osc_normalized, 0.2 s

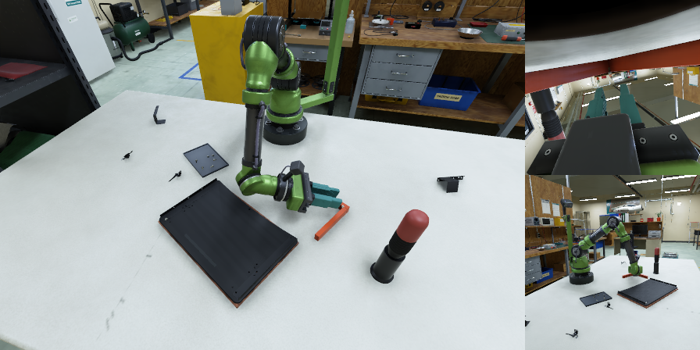R 384 -90 54, 48 84 -27, -87 50 0, 24. Camera 678 -441 542, -65 33 -69, 47 88 -2

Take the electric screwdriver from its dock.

[-0.040, -0.067, 0.028, 0.000, 0.000, 0.000, 0.47]
